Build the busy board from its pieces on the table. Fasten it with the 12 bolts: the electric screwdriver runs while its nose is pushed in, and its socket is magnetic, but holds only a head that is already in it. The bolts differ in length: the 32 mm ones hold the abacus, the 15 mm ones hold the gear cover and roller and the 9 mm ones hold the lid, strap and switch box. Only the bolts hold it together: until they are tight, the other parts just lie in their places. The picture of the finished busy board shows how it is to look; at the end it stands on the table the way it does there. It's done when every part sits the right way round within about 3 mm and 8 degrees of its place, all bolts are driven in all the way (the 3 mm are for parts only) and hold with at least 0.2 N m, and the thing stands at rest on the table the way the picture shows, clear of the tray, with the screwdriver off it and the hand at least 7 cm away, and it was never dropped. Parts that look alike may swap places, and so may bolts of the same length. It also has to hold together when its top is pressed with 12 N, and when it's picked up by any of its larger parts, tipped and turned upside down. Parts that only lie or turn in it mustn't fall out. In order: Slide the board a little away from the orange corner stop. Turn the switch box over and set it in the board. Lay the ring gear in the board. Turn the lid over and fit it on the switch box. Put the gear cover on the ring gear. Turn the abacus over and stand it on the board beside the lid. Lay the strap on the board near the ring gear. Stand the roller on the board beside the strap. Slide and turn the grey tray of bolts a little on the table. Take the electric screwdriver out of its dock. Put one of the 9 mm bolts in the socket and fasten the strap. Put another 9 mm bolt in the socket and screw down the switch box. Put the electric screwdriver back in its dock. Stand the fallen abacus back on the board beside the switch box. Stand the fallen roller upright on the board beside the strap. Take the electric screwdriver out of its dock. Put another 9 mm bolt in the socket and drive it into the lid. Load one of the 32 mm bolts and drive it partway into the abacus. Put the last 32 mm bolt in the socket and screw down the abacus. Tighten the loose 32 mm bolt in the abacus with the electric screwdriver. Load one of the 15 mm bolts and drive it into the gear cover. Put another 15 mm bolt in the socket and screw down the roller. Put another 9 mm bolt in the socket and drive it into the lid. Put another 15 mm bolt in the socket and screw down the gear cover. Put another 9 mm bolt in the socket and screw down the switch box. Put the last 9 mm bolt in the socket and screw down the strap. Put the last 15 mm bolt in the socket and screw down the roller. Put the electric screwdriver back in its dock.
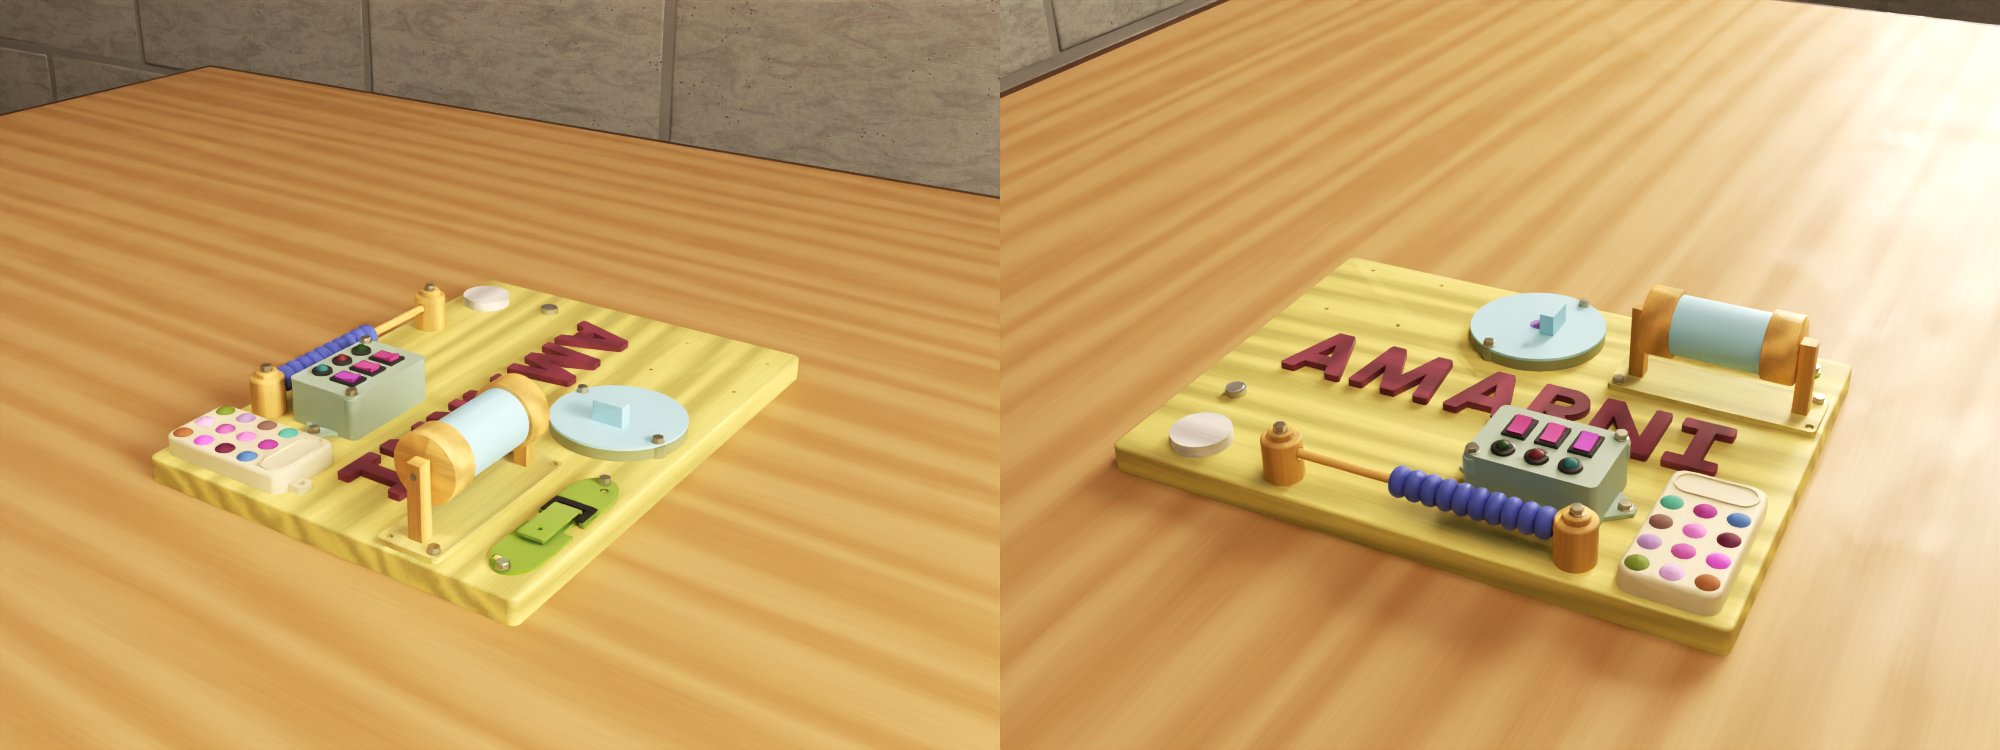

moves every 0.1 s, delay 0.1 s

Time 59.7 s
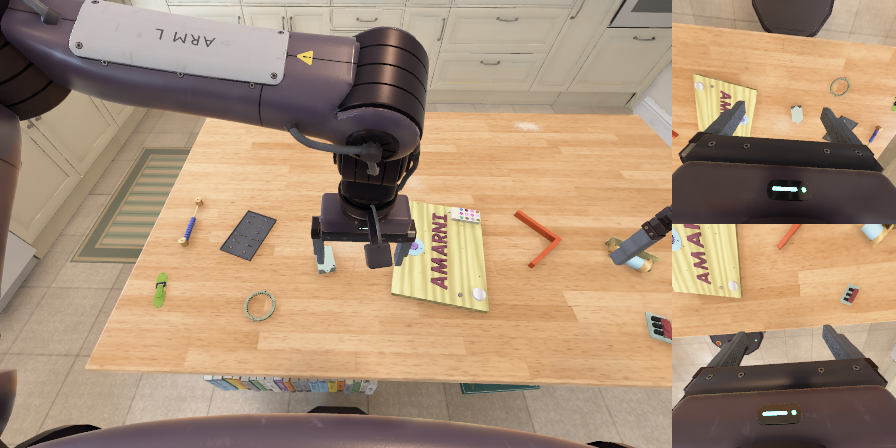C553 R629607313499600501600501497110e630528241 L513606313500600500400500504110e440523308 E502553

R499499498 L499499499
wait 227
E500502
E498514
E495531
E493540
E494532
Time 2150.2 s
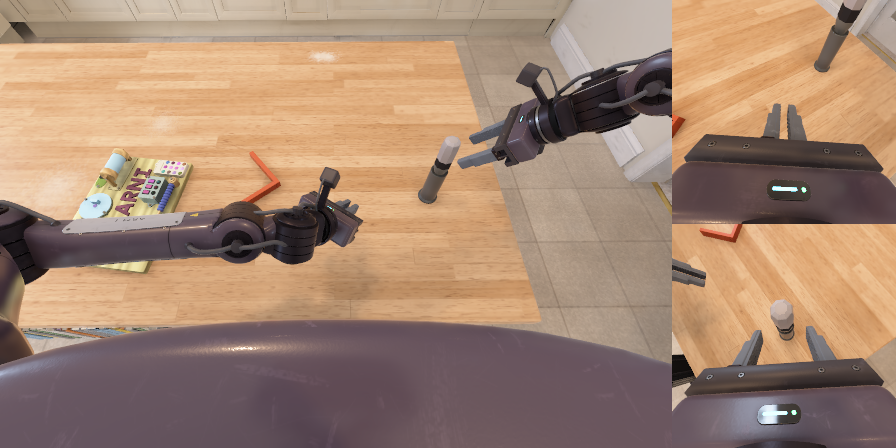C562 R569620355447579530550501587062e631552265 L512638336543565563582502442009e400585287 E500562

hold
hold
hold
hold
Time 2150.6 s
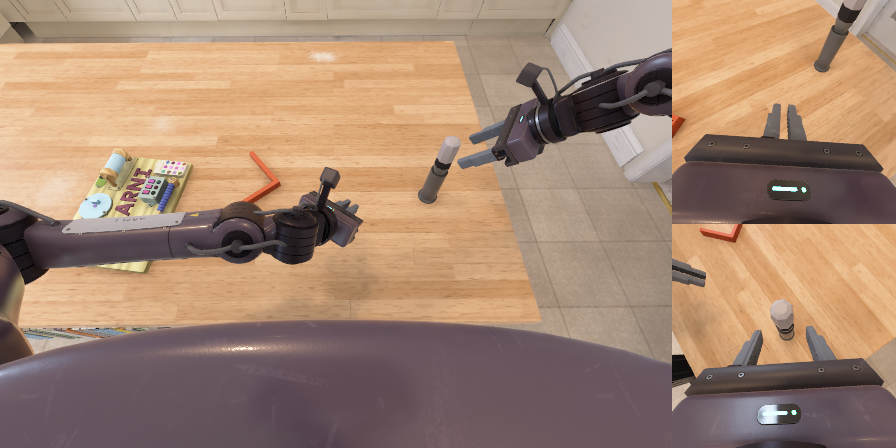C562 R569620355447579530550501587062e631552265 L512638336543565563582502442009e400585287 E500562

done
